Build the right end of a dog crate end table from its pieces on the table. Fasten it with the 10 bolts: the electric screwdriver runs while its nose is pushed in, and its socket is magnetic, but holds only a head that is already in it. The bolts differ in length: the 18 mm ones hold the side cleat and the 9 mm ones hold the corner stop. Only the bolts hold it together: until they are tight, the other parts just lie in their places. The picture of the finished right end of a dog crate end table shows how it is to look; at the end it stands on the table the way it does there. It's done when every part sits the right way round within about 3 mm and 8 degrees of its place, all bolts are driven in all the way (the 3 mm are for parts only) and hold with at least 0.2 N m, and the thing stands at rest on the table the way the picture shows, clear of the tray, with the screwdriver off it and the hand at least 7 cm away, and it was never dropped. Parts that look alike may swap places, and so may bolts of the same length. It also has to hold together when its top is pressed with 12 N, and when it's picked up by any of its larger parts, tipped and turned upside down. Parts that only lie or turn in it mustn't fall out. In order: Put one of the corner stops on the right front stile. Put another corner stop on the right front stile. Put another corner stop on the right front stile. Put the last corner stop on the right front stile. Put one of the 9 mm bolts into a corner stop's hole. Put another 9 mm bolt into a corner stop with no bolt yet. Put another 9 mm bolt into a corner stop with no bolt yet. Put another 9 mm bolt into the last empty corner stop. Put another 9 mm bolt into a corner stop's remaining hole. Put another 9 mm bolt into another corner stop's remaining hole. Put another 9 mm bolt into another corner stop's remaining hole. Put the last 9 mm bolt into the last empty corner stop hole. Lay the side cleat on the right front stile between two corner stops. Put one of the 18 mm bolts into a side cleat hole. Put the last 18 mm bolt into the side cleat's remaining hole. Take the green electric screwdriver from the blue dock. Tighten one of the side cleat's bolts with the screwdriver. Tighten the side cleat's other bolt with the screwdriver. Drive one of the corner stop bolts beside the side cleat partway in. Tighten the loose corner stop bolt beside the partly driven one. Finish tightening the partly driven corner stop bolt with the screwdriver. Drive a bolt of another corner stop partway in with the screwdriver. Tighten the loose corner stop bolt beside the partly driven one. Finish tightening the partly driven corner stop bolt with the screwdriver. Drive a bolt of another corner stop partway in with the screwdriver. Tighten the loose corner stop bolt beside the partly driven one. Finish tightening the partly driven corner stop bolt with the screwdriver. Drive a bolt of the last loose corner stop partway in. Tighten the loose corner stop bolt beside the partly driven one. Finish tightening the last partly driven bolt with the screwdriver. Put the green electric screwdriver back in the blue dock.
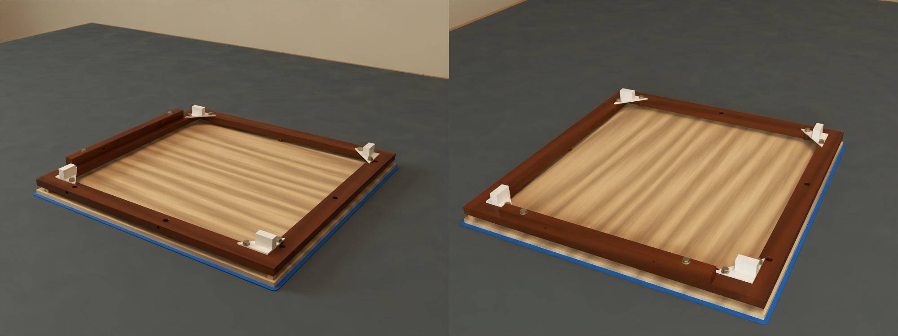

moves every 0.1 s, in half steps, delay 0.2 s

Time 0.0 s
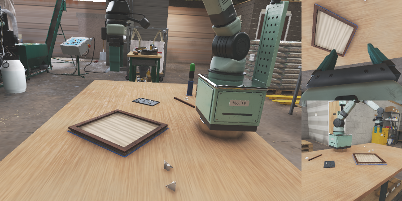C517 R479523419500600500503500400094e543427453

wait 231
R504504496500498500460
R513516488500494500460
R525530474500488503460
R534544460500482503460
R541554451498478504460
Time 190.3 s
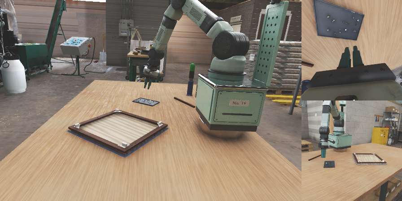C517 R502576580478596519403477506013e544449540

R487498501527474505500
R486498500528474504500
R489498500528476504500e462506468
R489498497528476504500
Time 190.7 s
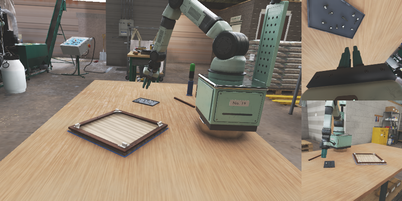C517 R499576580470590532405474483013e541449536

R489498497528476504500
R489496497528476504500
R489496494528476504500
R490498493530476502500
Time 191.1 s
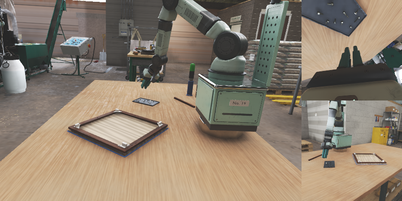C517 R497575580460581544411478460013e533450530

R490500490530476502500
R491504487530478502500
R491506484531478504500
R491512484531480504500e456552476
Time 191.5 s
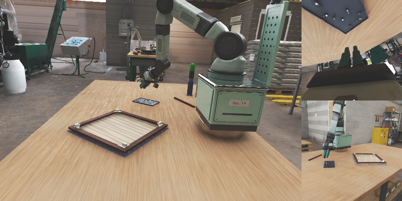C517 R494575578450569552421487441013e525455524

R492522486528482504500
R495530488521486505500
R497542491511492503500
R499538496
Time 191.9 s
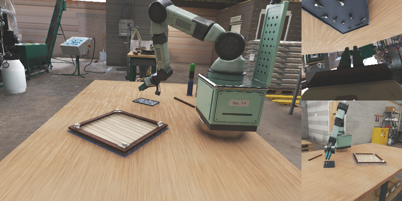C517 R493577575441558557429498429013e517465520

R500522497
R500504500501500501500
hold
hold
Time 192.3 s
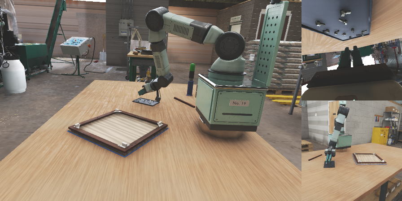C517 R492584574438554558432501427013e513475521

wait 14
R500502500
R497514500499500499500
R494530500
R494536500
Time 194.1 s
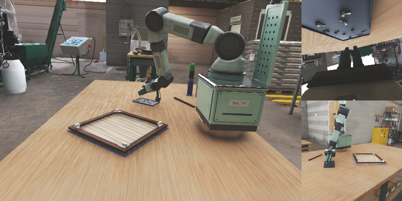C517 R492585574438553558432501427013e513475521

R497532500
R500520500
hold
hold
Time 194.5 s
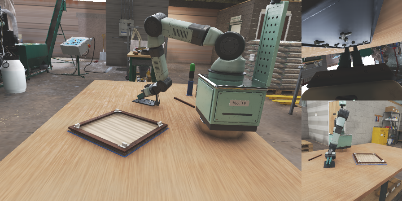C517 R491592574438554557432501427013e512481522

R500500500500500500487
hold
hold
hold
hold
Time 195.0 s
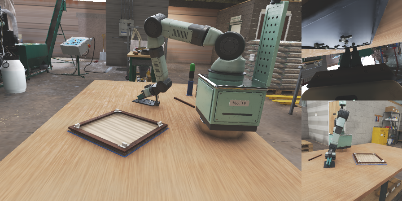C517 R491592574438554557432501426006e512482522

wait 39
R500492500
R501476499
R499464493499500499500
R492460486495500494500
